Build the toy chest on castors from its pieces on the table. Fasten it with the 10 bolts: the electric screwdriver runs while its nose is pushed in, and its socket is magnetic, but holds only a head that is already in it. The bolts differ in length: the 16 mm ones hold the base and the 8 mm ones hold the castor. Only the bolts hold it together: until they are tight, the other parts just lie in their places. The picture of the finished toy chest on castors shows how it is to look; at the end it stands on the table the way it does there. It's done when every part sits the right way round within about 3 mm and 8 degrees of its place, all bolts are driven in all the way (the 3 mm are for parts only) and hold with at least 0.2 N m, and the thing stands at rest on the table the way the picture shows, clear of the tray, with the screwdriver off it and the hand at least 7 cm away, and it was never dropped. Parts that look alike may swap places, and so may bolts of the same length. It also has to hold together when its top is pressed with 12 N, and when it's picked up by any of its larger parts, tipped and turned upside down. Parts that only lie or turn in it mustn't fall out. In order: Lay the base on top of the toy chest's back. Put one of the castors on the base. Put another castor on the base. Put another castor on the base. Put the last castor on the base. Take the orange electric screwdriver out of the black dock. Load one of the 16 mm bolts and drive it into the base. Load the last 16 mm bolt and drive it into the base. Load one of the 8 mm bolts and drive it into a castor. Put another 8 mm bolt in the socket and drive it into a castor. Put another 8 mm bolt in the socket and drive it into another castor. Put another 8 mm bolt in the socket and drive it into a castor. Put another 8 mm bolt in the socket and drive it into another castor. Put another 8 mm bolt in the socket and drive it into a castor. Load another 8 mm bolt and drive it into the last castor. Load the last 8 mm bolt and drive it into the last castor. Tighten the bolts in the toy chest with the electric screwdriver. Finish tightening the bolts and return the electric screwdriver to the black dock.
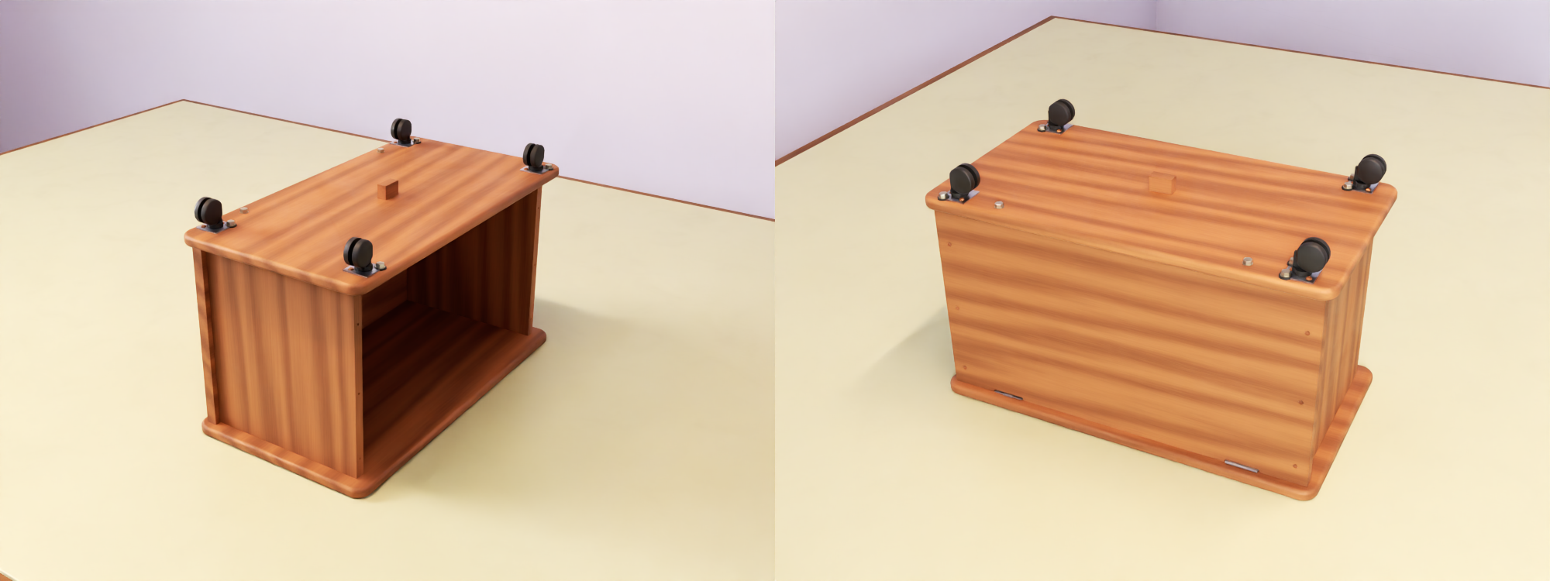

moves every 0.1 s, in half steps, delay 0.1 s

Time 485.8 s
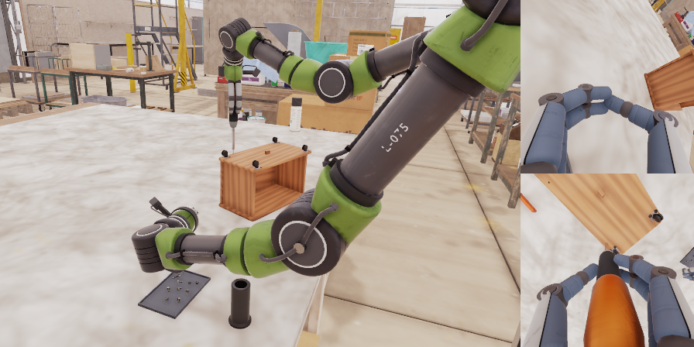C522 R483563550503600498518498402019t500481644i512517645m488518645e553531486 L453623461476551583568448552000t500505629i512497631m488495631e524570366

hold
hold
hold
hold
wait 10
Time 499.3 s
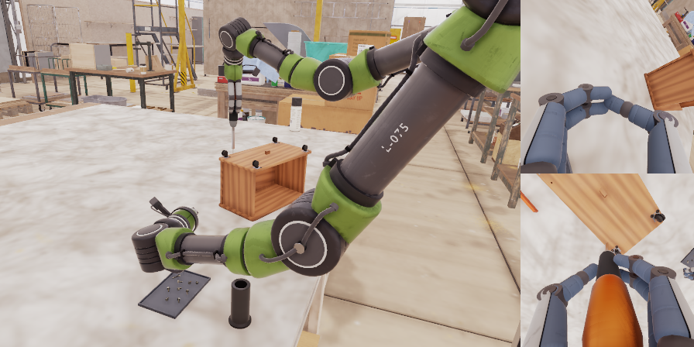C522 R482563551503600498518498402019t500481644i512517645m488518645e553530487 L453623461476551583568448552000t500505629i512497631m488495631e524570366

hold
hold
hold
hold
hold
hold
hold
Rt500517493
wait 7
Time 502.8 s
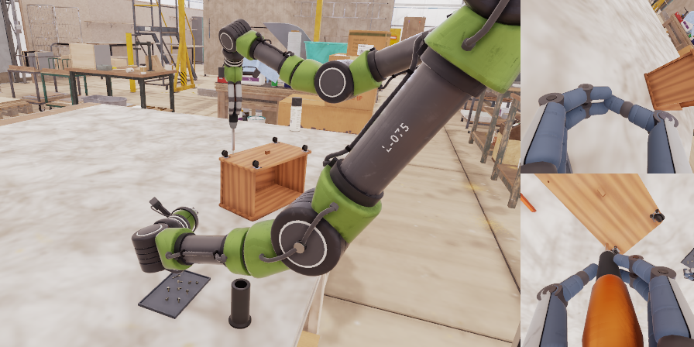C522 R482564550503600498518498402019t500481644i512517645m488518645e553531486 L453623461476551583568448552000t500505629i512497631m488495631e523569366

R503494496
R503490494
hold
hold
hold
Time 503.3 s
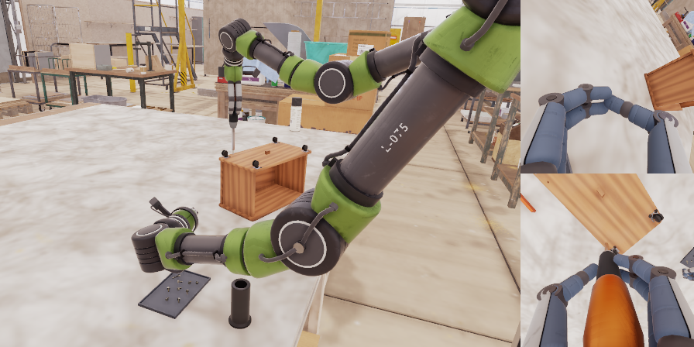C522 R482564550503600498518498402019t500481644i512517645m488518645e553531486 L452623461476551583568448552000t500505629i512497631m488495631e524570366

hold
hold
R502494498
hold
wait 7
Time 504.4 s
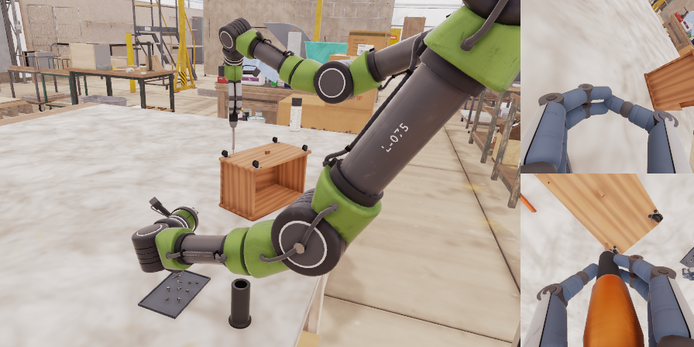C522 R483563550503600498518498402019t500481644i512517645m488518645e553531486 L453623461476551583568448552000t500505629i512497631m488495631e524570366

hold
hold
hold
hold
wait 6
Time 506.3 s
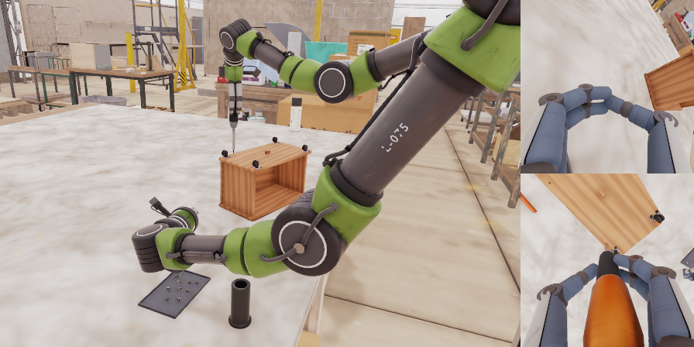C522 R483564551503600498518498402019t500481644i512517645m488518645e553531486 L453623461476551583568448552000t500505629i512497631m488495631e524570366

hold
hold
hold
hold
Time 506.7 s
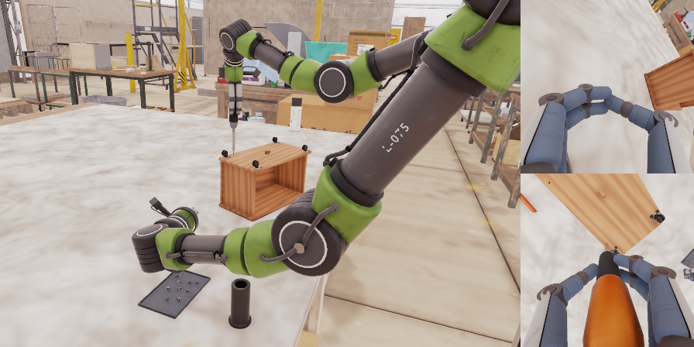C522 R483564551503600498518498402019t500481644i512517645m488518645e553531486 L453623461476551583568448552000t500505629i512497631m488495631e524570366

hold
R504492499
R504486501
R504484501
hold
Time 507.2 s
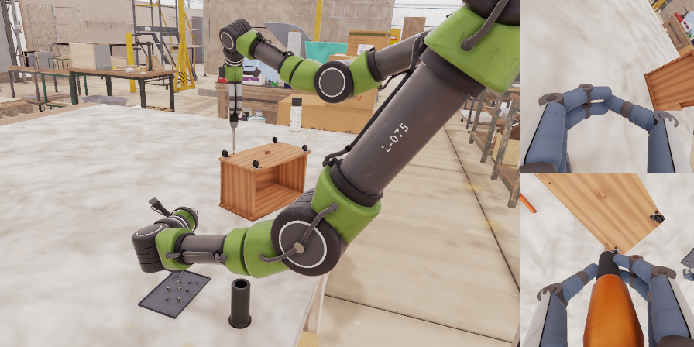C522 R483563551503600498518497402019t500481644i512517645m488518645e553531486 L452623461476551583568448552000t500505629i512497631m488495631e524570366

hold
hold
hold
hold
hold
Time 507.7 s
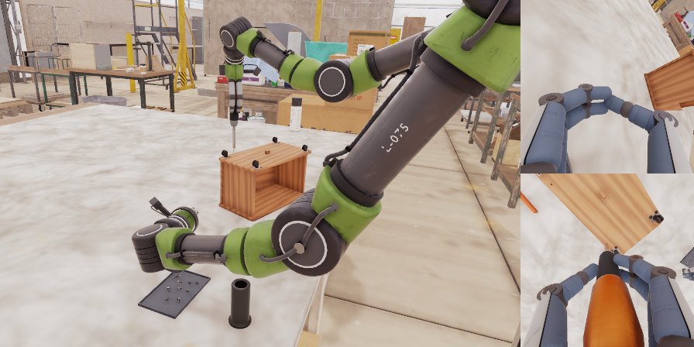C522 R483562551503600498518498402019t500481644i512517645m488518645e553530486 L453623461476551583568448552000t500505629i512497631m488495631e524570366

hold
hold
hold
hold
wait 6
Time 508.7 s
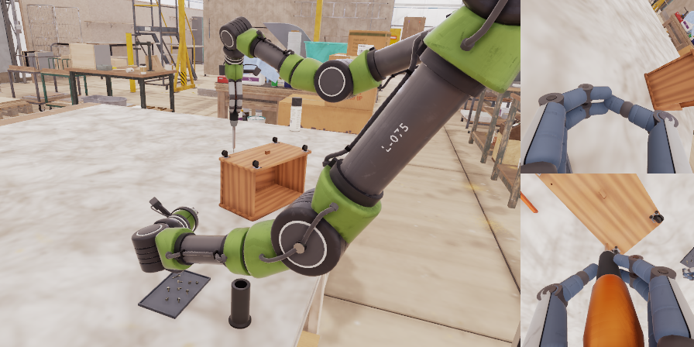C522 R483562551503600498518498402019t500481644i512517645m488518645e553530486 L453623461476551583568448552000t500505629i512497631m488495631e524570366

hold
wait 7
R499496496
R497498493
R497500493
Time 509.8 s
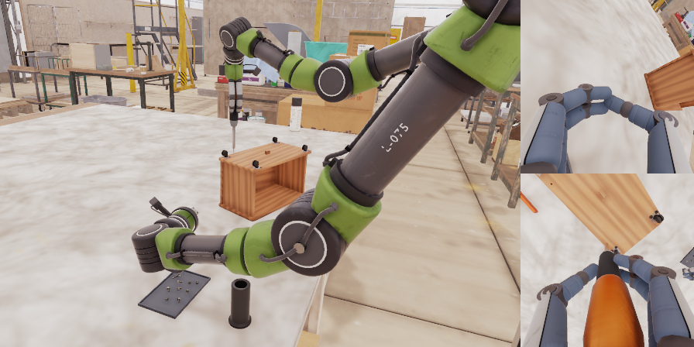C522 R483563551503600498518498402019t500481644i512517645m488518645e553530486 L453623461476551583568448552000t500505629i512497631m488495631e524570366

R501502496
R503506496
R503508496
R503506496
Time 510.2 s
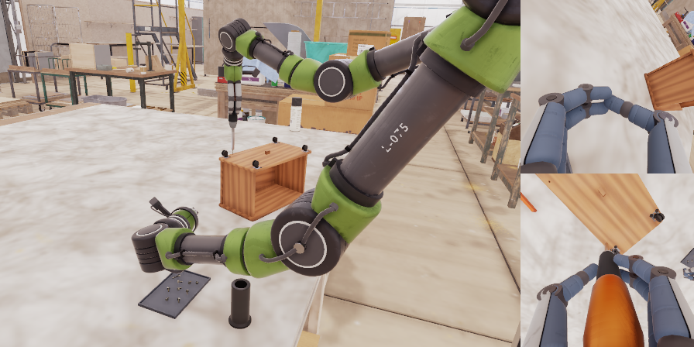C522 R482564551503600498518498402019t500481644i512517645m488518645e553530486 L453623461476551583568448552000t500505629i512497631m488495631e524570366

hold
hold
hold
hold
hold
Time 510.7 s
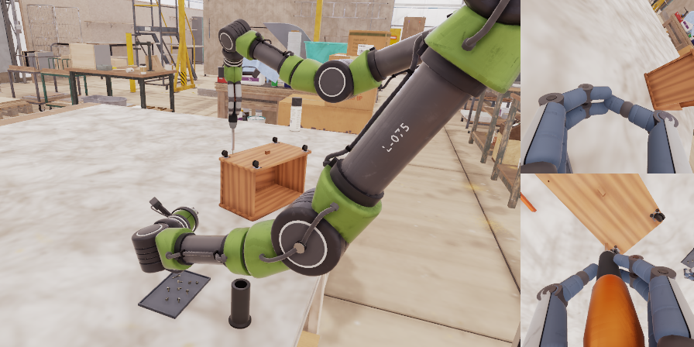C522 R482564550503600498518498402019t500481644i512517645m488518645e553530486 L453623461476551583568448552000t500505629i512497631m488495631e523569366

hold
R501496496
R501490496
R500488498
hold
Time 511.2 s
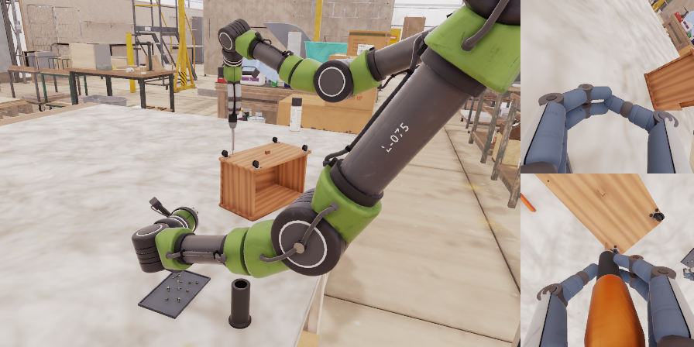C522 R482564550503600498518498402019t500481644i512517645m488518645e552530486 L453623461476551583568448552000t500505629i512497631m488495631e523570366

hold
R503494496
hold
hold
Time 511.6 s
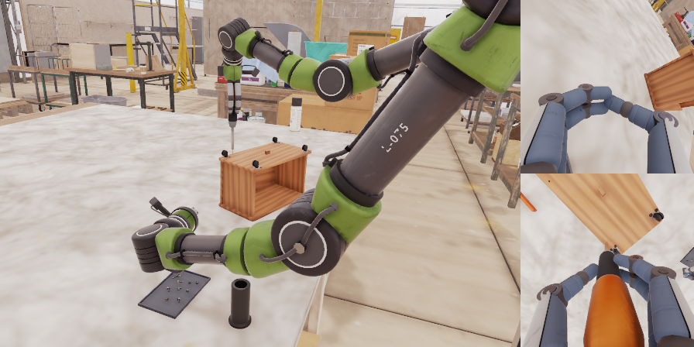C522 R482563550503600498518498402019t500481644i512517645m488518645e552530486 L453623461476551583568448552000t500505629i512497631m488495631e524570366

hold
hold
hold
hold
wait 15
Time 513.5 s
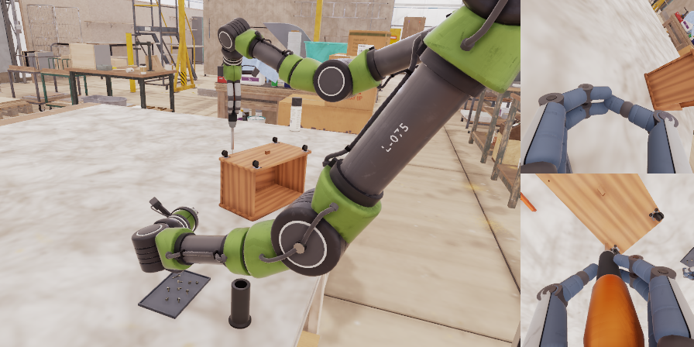C522 R482563550503600498518498402019t500481644i512517645m488518645e552530486 L453623461476551583568448552000t500505629i512497631m488495631e524570366

R505494497
R507496497
hold
R504500499
R502502498
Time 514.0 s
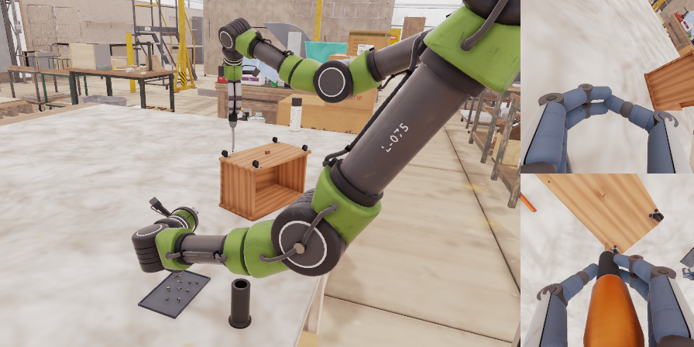C522 R482563550503600498518498402019t500481644i512517645m488518645e553530486 L453623461476551583568448552000t500505629i512497631m488495631e524570366

R502506498
hold
hold
hold
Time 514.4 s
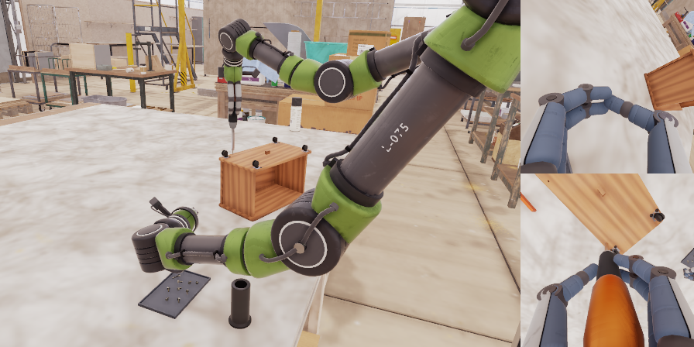C522 R482564550503600498518498402019t500481644i512517645m488518645e553531486 L453623461476551583568448552000t500505629i512497631m488495631e524570366

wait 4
R502496498
R502490498
hold
R502490498
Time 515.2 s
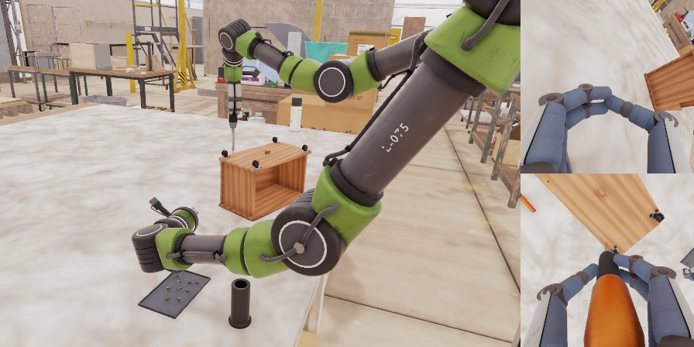C522 R482564550503600498518497402019t500481644i512517645m488518645e553530486 L452623461476551583568448552000t500505629i512497631m488495631e523570366

hold
R503492496
hold
hold
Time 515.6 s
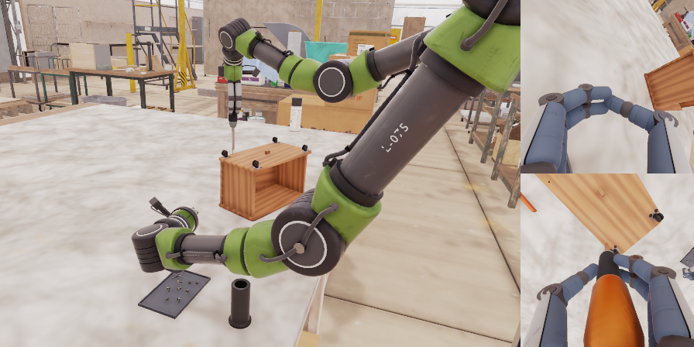C522 R482563550503600498518498402019t500481644i512517645m488518645e553530486 L453623461476551583568448552000t500505629i512497631m488495631e524570366

hold
hold
hold
hold
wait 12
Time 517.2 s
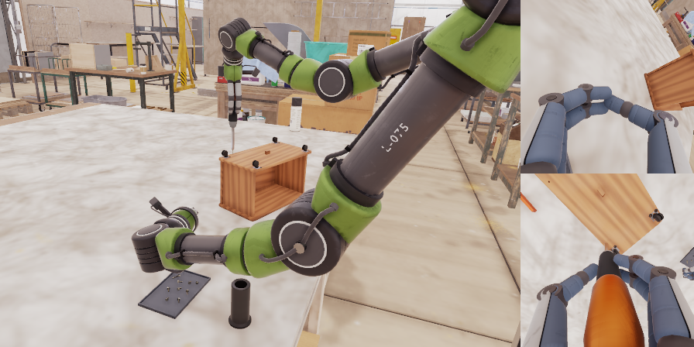C522 R482563550503600498518498402019t500481644i512517645m488518645e553530486 L453623461476551583568448552000t500505629i512497631m488495631e524570366

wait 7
R504496499
hold
hold
R504498499
R504502499
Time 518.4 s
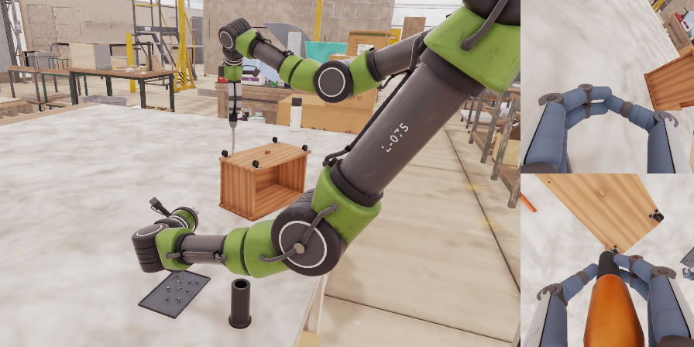C522 R482563550503600498518498402019t500481644i512517645m488518645e553530486 L453623461476551583568448552000t500505629i512497631m488495631e524570366

R504504499
R502502498
hold
hold
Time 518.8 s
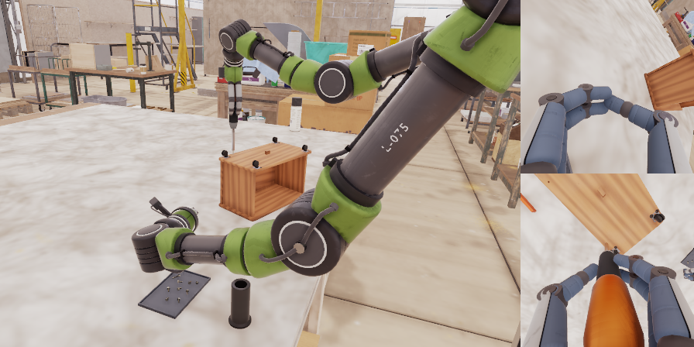C522 R483564551503600498518498402019t500481644i512517645m488518645e553531486 L453623461476551583568448552000t500505629i512497631m488495631e524570366

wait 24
R502498498
R502506498
R502514498
R503520496
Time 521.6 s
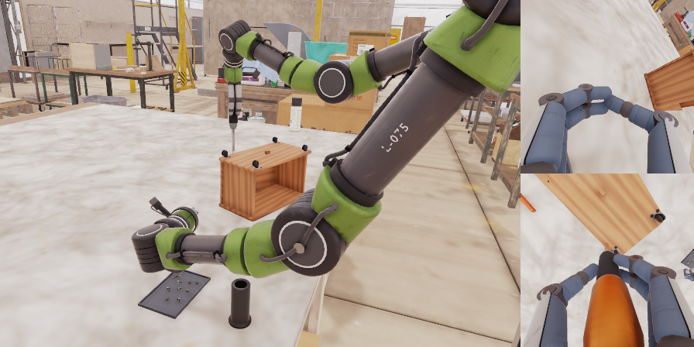C522 R482565551503600498518498402019t500481644i512517645m488518645e553531486 L453623461476551583568448552000t500505629i512497631m488495631e524570366

R503522496
R503526496
R504528499
R504528499t500516494
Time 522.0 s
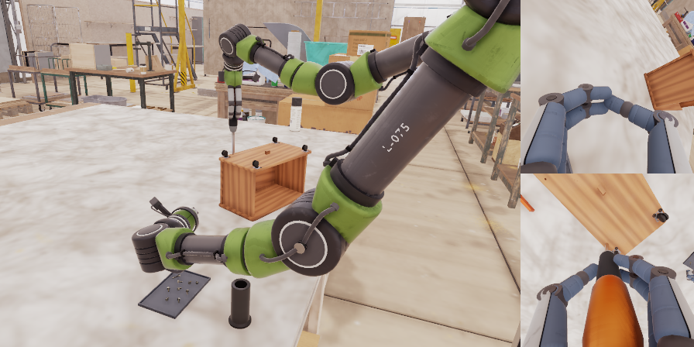C522 R482567550502600498518498402019t500481644i512517645m488518645e553532486 L453623461476551583568448552000t500505629i512497631m488495631e524569366

R504530499
Rt500518492m500488496
R502530498
Rt500517493
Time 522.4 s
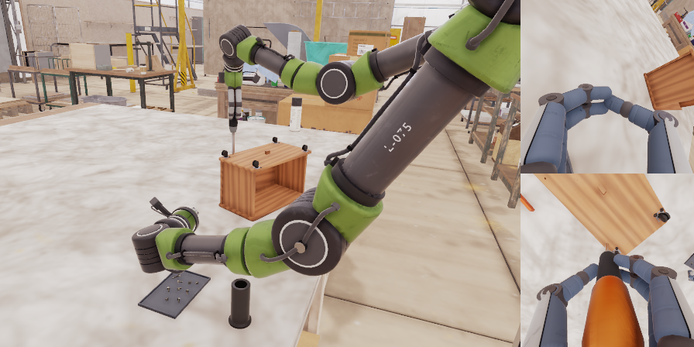C522 R482568551502600499518499402019t500482644i512517644m488518644e553531486 L453623460476551583568448552000t500505629i512497631m488495631e523569367

hold
hold
hold
hold
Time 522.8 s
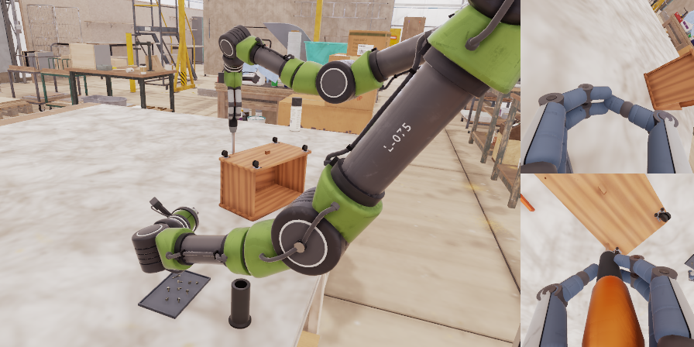C522 R482568551502600499518499402019t500482643i512517644m488519644e553531486 L453623460476551583568448552000t500505629i512497631m488495631e523569367

R505530497
hold
hold
hold
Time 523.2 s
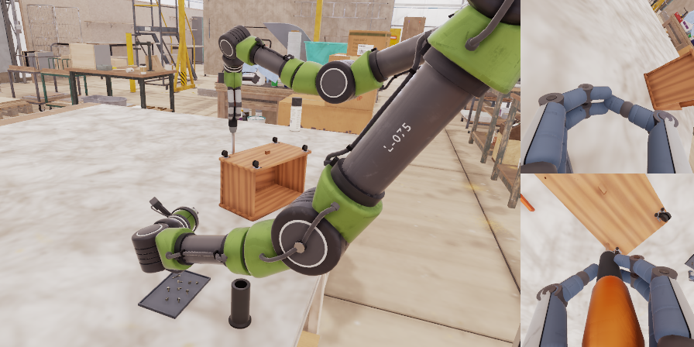C522 R482568551502600499518499402019t500482643i512517644m488519644e553531486 L453623460476551583568448552000t500505629i512497631m488495631e523569367

hold
hold
R505530497
hold
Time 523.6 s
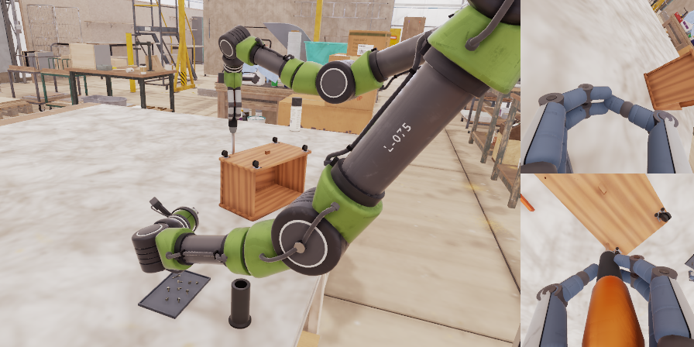C522 R482568551502600499518499402019t500482643i512517644m488519644e553531486 L453623460476551583568448552000t500505629i512497631m488495631e523569367

hold
R505530497
hold
R505530497
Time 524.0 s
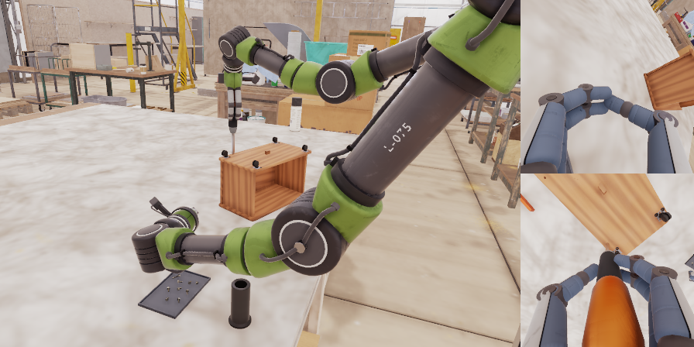C522 R482568551502600499518499402019t500482643i512517644m488519644e553531486 L453623460476551583568448552000t500505629i512497631m488495631e523569367

hold
R505532497
hold
R507530497
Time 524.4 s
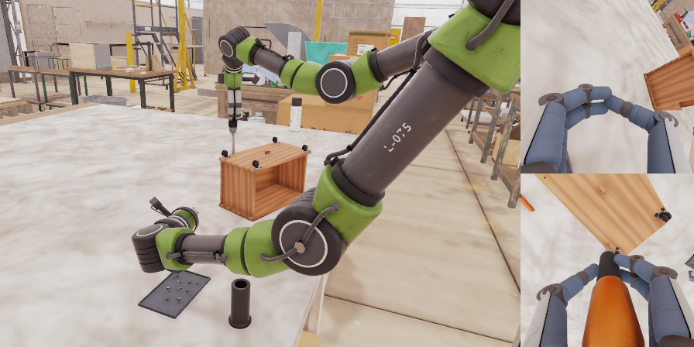C522 R482569551502600499518499402019t500482643i512517644m488519644e553531486 L453623460476551583568448552000t500505629i512497631m488495631e523569367

hold
hold
R505530497
hold
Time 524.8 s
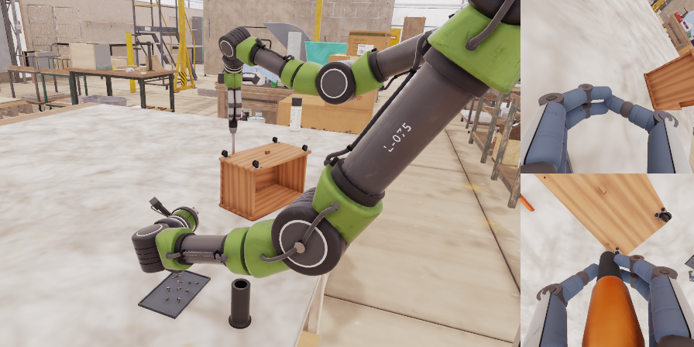C522 R482569551502600499518499402019t500482643i512517644m488519644e553531486 L453623460476551583568448552000t500505629i512497631m488495631e523569367

R505530497
hold
R505530497
hold
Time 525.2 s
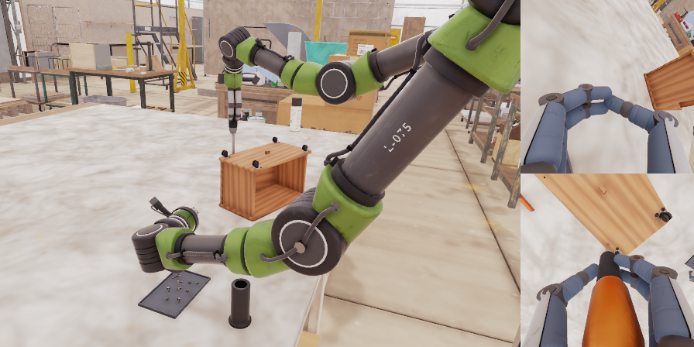C522 R482569551502600499518499402019t500482643i512517644m488519644e553531486 L453623460476551583568448552000t500505629i512497631m488495631e523569367

R505530497
hold
R505530497
hold
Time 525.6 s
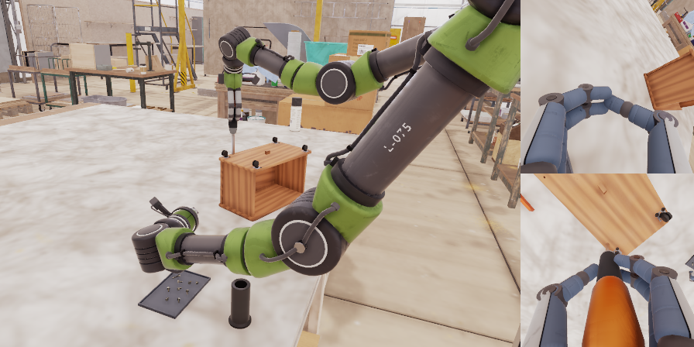C522 R482569551502600499518499402019t500482643i512517644m488519644e553531486 L453623460476551583568448552000t500505629i512497631m488495631e523569367

R505532497
hold
R505530497
hold
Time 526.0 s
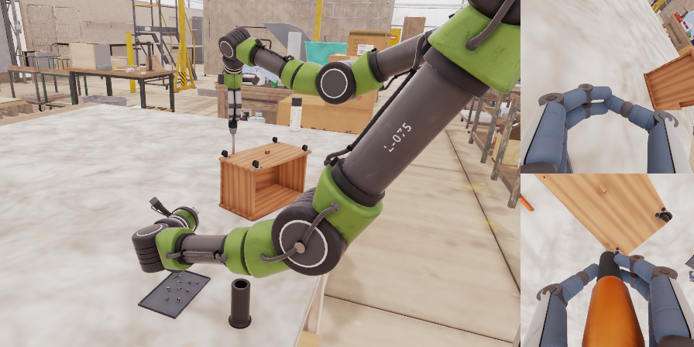C522 R482569551502600499518499402019t500482643i512517644m488519644e553531486 L453623460476551583568448552000t500505629i512497631m488495631e523569367

hold
R505530497
hold
hold
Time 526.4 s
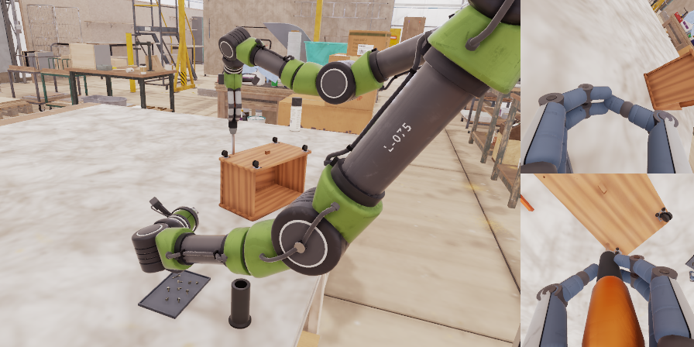C522 R482569551502600499518499402019t500482643i512517644m488519644e553531486 L453623460476551583568448552000t500505629i512497631m488495631e523569367

R505530497
hold
hold
R505530497
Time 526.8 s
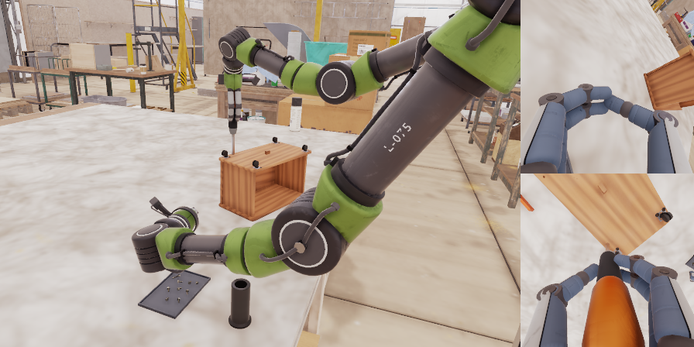C522 R482569551502600499518499402019t500482643i512518644m488519644e553531486 L453623460476551583568448552000t500505629i512497631m488495631e523569367

Rm500486496
hold
R505530497
hold
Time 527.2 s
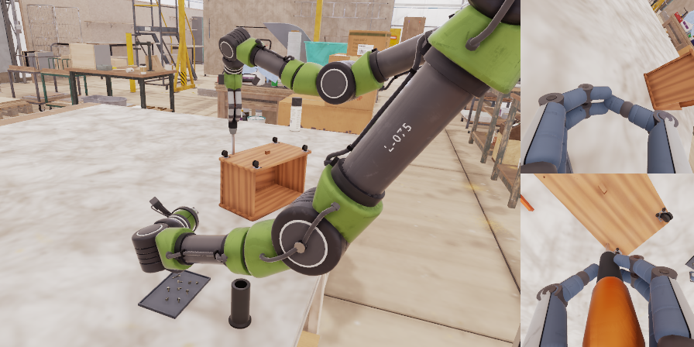C522 R482569551502600499518499402019t500482643i512517644m488519645e553532486 L453623460476551583568448552000t500505629i512497631m488495631e523569367

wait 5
R505532497t500514495i500491497m500489497
R505528497t500505498i500496499m500496499
R505526497t500499500i500501500m500501500
R505522497t500498500i500502500m500502500
hold
R505520495
hold
hold
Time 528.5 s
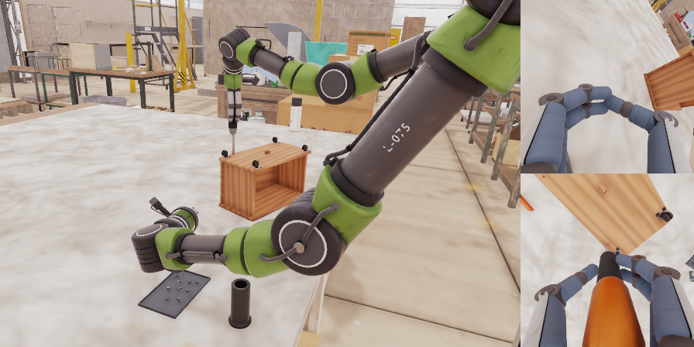C522 R482570551502600499518499402024t500479643i512520644m488522645e553532486 L453623461476551583568448552000t500505629i512497631m488495631e523569367

R505522497
R505520497498500500500m500499500
R503520496498500502500
hold
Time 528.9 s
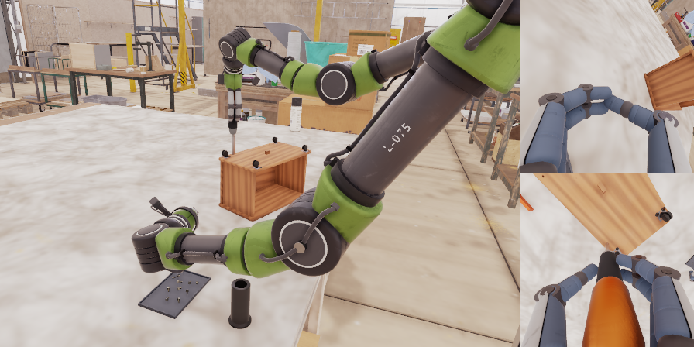C522 R482570551502600499518499402025t500479643i512520644m488522645e553532485 L453623461476551583568448552000t500505629i512497631m488495631e523569367

R500520498497500504500t500496502i500504502m500500502
Rm500499502
Rm500498501
R505518497m500495500
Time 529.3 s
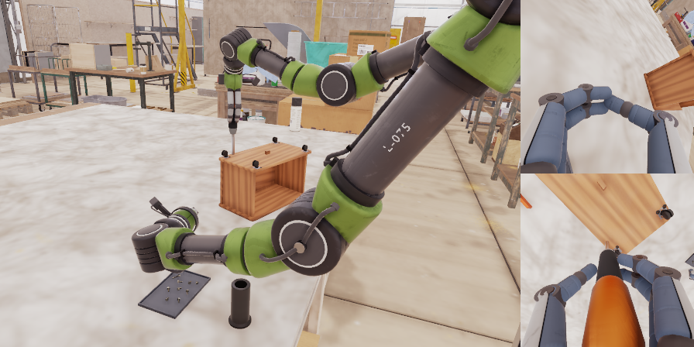C522 R482570551500600498518499402029t500477645i512523646m488522646e554533486 L453623461476551583568448552000t500505629i512497631m488495631e523569367

Rm500495500
Rm500495500
Rt500507498i500495499m500495498
Rt500516495i500488497m500489496
Rt500522491i500483494m500484493
